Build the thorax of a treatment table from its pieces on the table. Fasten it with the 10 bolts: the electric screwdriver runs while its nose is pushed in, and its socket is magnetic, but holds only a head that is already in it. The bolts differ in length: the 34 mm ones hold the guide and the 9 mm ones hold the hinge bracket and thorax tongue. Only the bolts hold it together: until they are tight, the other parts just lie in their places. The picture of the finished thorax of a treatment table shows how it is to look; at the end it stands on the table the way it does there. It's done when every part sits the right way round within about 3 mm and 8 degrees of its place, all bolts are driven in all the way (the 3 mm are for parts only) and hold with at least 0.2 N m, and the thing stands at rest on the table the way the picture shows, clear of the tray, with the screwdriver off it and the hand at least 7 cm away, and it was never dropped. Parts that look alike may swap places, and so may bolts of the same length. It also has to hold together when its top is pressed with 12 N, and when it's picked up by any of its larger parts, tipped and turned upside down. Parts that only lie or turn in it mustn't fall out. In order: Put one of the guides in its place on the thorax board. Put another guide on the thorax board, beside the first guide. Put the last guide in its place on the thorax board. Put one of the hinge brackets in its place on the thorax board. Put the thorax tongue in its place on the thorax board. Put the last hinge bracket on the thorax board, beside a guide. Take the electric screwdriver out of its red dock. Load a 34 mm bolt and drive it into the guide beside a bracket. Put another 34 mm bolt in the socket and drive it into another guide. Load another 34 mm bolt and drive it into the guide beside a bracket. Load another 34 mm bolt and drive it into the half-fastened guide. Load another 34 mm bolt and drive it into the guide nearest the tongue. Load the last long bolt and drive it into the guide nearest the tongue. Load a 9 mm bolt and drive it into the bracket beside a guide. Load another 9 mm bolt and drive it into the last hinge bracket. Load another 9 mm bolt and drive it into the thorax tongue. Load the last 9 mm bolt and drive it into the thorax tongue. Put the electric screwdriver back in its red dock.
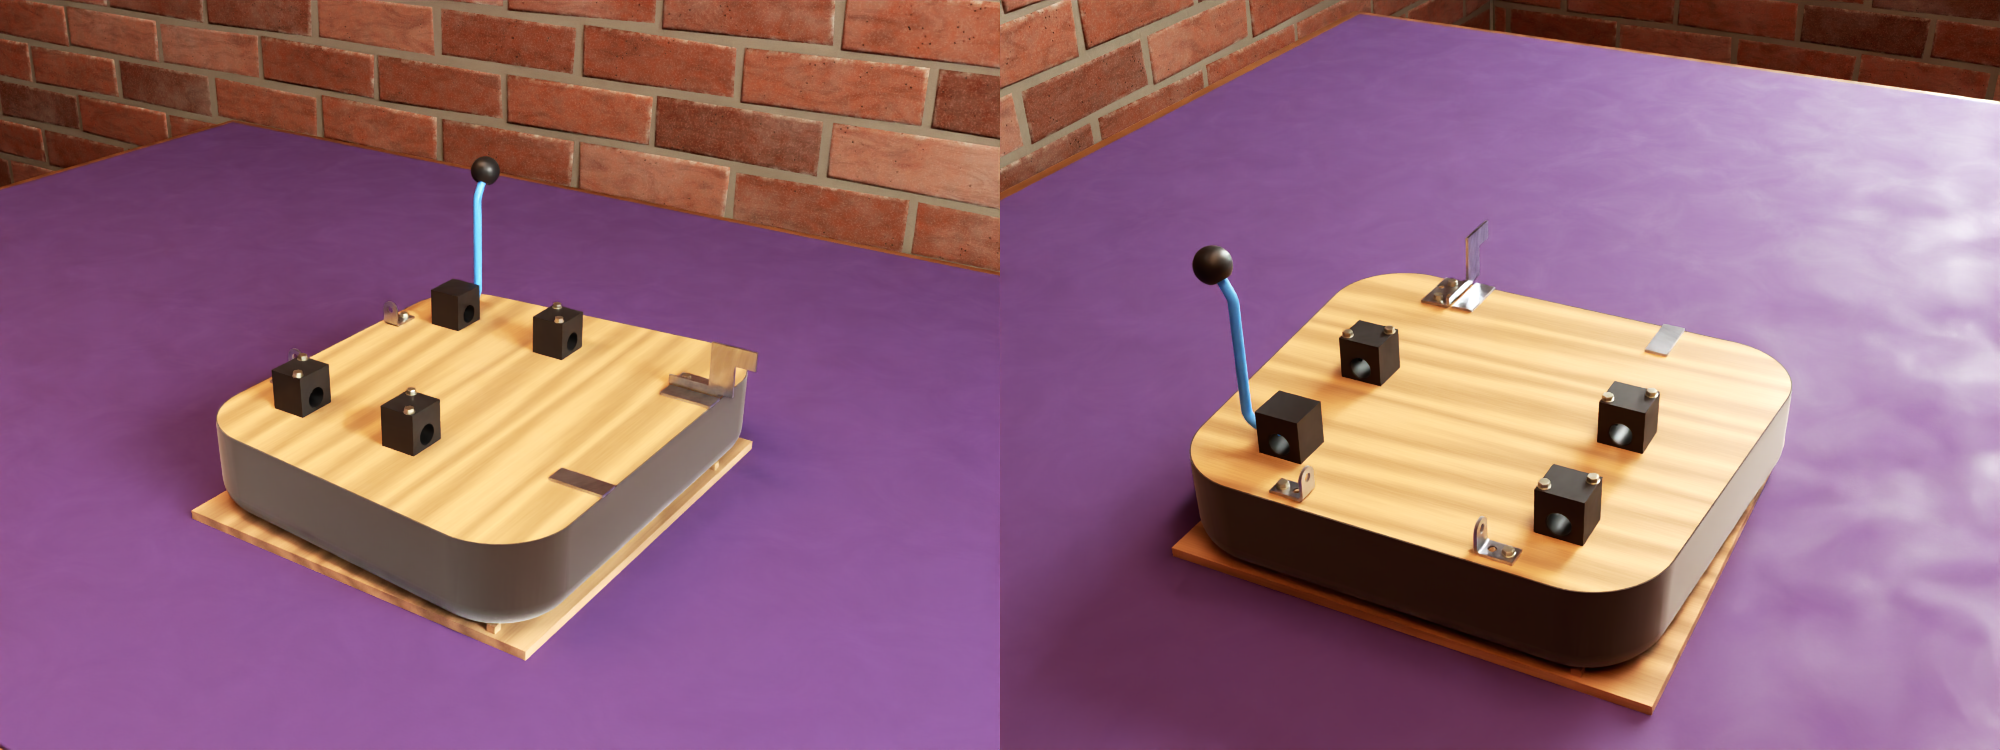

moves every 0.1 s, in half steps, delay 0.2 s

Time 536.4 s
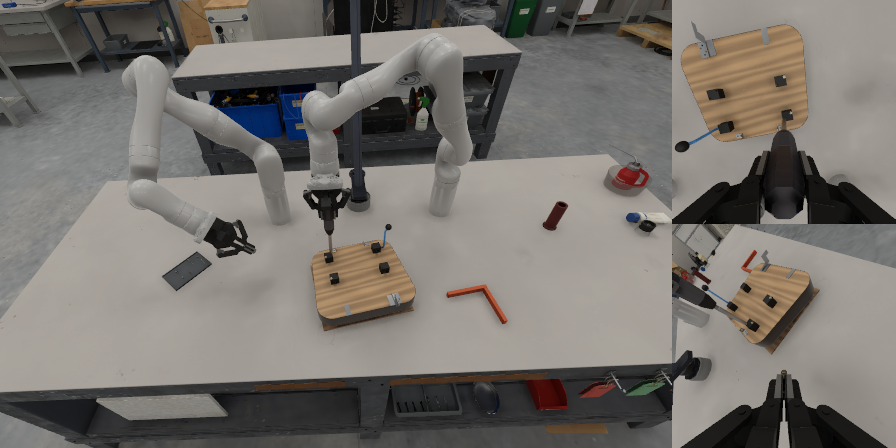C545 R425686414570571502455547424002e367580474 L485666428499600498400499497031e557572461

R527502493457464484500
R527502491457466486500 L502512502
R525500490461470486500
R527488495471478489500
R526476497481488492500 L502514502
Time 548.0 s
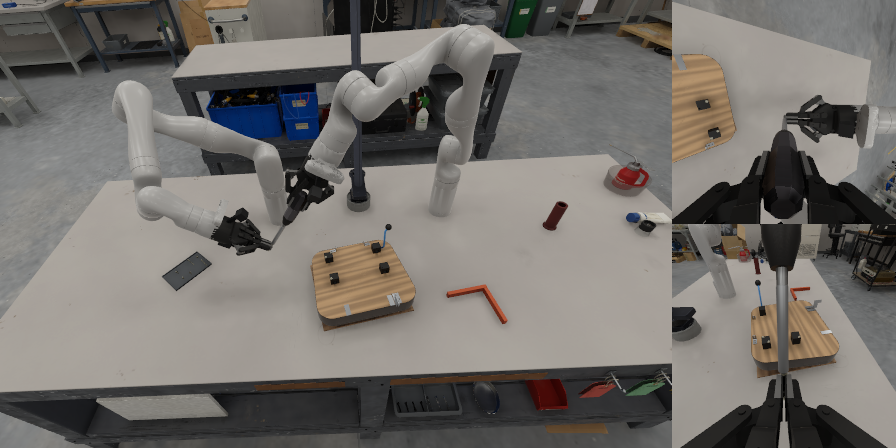C545 R440679411582557502502501400002e350596475 L467640412448586497414448498031e573567459

hold
R504496502
R498504502
R498506502
R498504500
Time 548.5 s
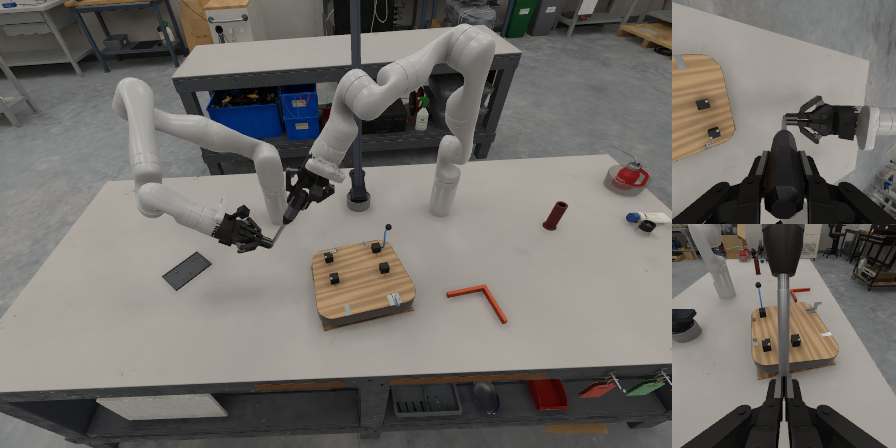C545 R441678412582558502502500400002e351594475 L467639412448585497415448497031e573567460

R500502500
hold
hold
R500498500
hold
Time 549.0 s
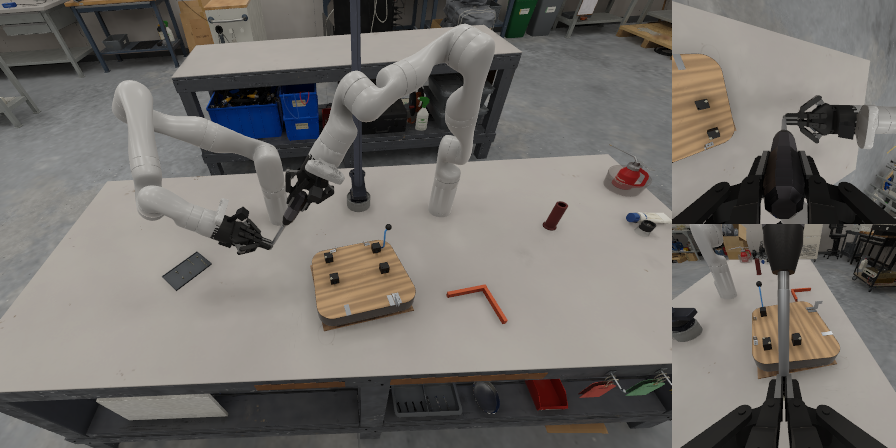C545 R440679412582557503503500400002e350596475 L466640412448585497415448497031e573567459

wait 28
R500500500500500500514
R500500500500500500506
hold
hold
hold
hold
